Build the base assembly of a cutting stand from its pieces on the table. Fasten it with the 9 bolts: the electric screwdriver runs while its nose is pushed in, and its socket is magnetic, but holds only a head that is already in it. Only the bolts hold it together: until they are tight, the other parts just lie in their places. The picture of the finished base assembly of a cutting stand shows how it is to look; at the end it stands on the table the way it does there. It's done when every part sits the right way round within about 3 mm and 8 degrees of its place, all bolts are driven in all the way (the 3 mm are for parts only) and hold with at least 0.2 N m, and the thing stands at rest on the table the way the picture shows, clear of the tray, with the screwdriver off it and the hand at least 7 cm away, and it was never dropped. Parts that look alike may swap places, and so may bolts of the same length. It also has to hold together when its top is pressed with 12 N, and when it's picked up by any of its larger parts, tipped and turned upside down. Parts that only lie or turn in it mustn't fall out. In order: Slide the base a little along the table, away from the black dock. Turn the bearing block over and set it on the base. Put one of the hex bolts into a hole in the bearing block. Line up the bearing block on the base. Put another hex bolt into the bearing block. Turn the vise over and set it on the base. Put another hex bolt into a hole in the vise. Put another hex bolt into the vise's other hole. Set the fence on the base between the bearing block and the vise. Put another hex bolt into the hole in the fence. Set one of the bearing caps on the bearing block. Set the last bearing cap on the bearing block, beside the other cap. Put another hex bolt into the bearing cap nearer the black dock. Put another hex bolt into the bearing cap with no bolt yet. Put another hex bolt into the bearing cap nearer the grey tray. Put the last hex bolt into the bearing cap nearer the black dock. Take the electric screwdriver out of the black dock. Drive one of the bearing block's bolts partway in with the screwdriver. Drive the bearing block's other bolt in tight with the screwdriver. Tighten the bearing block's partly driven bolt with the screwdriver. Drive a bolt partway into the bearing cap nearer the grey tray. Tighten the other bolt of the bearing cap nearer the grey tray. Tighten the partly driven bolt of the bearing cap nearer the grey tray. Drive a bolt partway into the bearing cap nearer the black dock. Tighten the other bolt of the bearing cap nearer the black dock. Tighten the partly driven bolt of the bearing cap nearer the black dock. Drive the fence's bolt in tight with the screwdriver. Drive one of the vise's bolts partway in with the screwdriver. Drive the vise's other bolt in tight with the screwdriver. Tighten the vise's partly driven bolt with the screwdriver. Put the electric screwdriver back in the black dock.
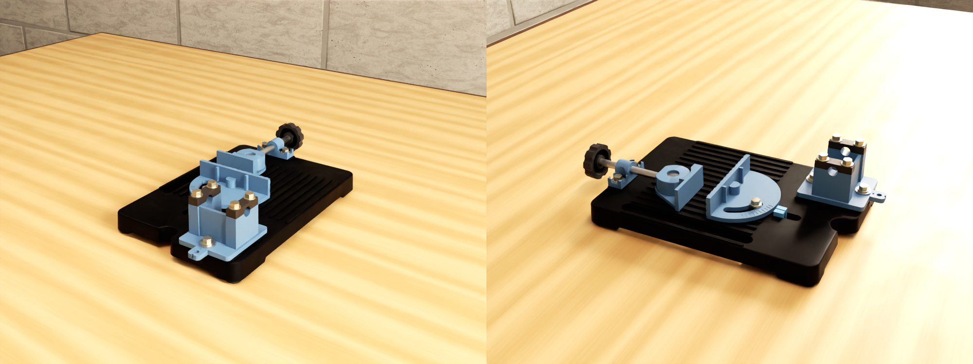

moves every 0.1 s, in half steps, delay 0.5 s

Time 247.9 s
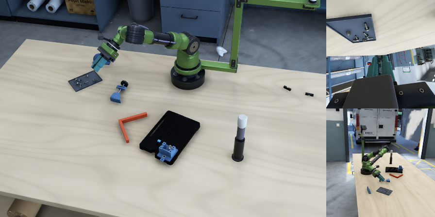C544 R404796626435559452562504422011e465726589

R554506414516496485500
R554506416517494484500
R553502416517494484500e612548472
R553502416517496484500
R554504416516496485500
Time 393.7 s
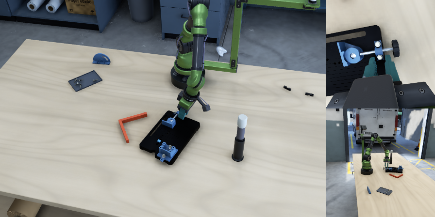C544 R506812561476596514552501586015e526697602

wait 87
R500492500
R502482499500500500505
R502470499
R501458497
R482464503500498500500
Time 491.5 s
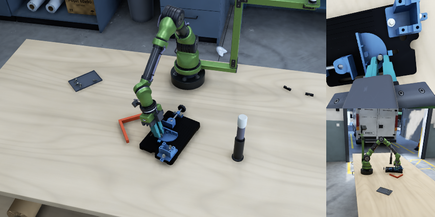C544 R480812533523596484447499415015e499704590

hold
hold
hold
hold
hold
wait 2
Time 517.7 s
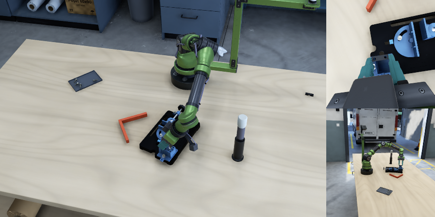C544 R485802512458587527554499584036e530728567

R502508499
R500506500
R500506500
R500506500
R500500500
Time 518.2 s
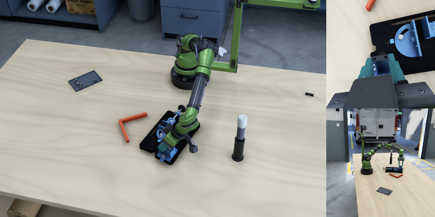C544 R485804512457586527554500584036e531730567

hold
hold
hold
hold
hold
hold
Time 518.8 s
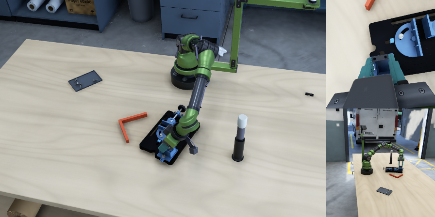C544 R485806512457586528554500584036e531730566

hold
hold
hold
hold
R500500500500500500514
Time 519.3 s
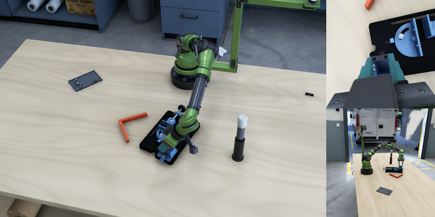C544 R485806512457586527554500584036e531730566

R500500500500500500509
hold
hold
hold
hold
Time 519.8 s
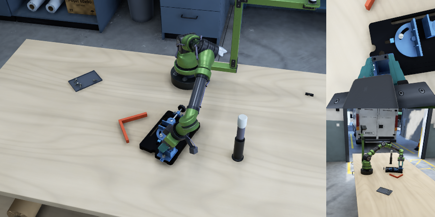C544 R485806512457586527554500584036e531730566

hold
hold
hold
hold
hold
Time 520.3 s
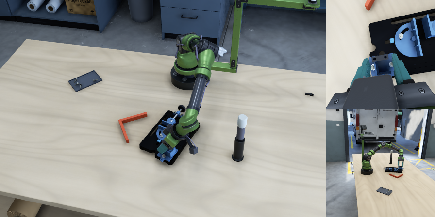C544 R485806512457586527554500584045e531730566

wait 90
R502496499
R507482495
R515470494502498499500
R526466500501496497500
R537470511502494495500
R550486534507488491500
R562500553510480487500
R570506562509476485500
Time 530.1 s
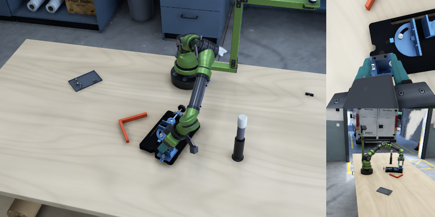C544 R486803511457586527554500584045e531729567

R575508569510476483500
R578508570510476483500
R580508571508474484500
R576508571508474484500
R576508571510474483500
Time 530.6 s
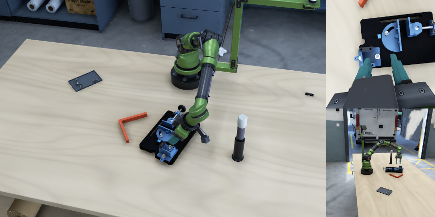C544 R500799519461588527543492590045e537718577

R579506567508474484500
R581506567508474482500
R580506565508474482500e486474536
R582506564507474484500
R585506561507474484500e486484523
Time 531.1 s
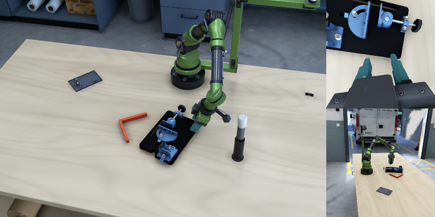C544 R521801539468591525517479596045e540706592

R590506557506474483500
R590506552504476483500e496494510
R593506549505474485500
R593506544505474485500e507504497
R596508541502474484500
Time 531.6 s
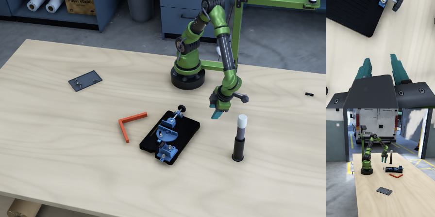C544 R544803557476594524488472595045e538700601

R596508535502476484500e514512486
R600506533502476484500
R600506529502476484500e525520481
R603506525501476487500e528526474
R602506524501476487500
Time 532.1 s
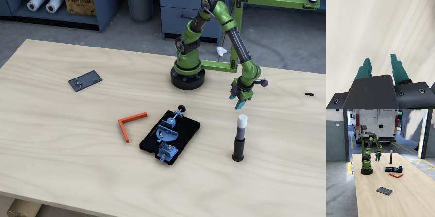C544 R567804570483596523463472589045e539699603

R602506524500476485500e534534471
R602508524500476485500e531540466
R602508524498476486500e537546468
R603506525498476486500e540552471
R603506525498476486500e543560472
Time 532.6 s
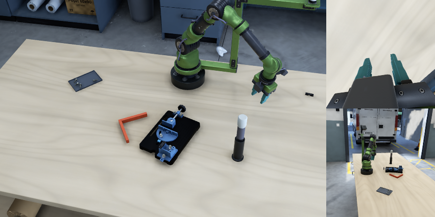C544 R597806579492597522438478575045e548706597

R602506524498476486500e546568475
R598506523497476486500e550570484
R590506520497480488500e550568495
R578506518498482490500e547564505
R562504514496486491500e538552508
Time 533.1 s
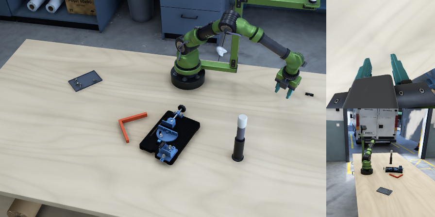C544 R626808586500598521420487558045e558720589

R544504508497490493500
R523502504
hold
hold
hold
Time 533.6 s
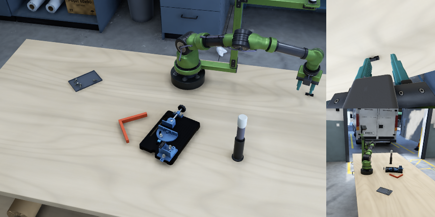C544 R648809592506598520410496543045e570735587

hold
hold
hold
R500500500500498500500
hold
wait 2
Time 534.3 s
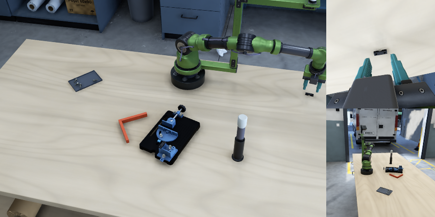C544 R654810593508598519408500539045e573740589

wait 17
R500508500
R503520501e500520489
R503530503
R502532506e501530487
R502530506
R501524504e500522489
R501518504
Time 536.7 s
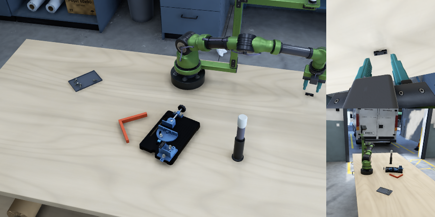C544 R654811593508598519407500538045e574742588

R501514502
R501510502
Re498508494
hold
R499500498500502500460
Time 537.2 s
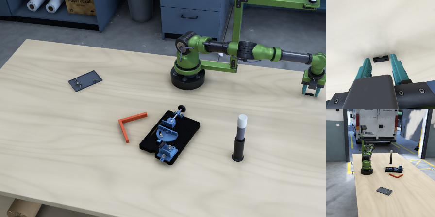C544 R655818594508598519407500538045e574748586

R500500500500502500460
R500500500500500500460
hold
R500500500500500500464
hold
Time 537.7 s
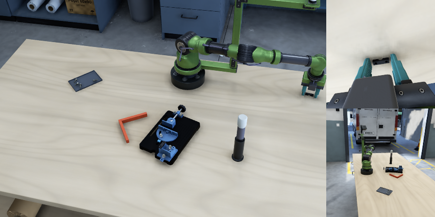C544 R655820594508598519407500538045e574749585

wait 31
R500494500
R497480499
R491468495500502500500
R476464488501506502500
R457470479499512503500
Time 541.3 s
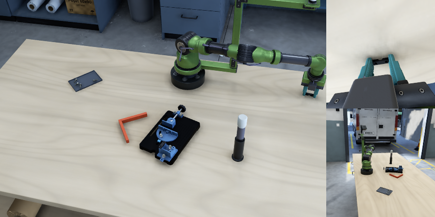C544 R655820594508598519408500538036e574749585

R434480464497520503500
R417488456497526503500
R411492452499528503500e415462455
R409494450500528504500
R409496450500528504500
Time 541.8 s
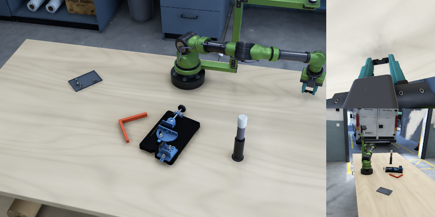C544 R651813592508598519409500541036e571745584

R409494450497528503500
R411494450497528503500
R411494450499528503500e419474492
R410494452499528503500
R410494452499528503500
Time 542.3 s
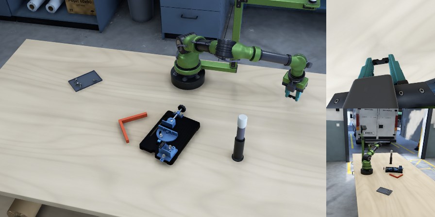C544 R626810579510599514424499565036e545731571

R410494452499528503500
R407494451499528503500e424478514
R409492450499528503500
R411492450498528501500
R410494452498528501500e434484522
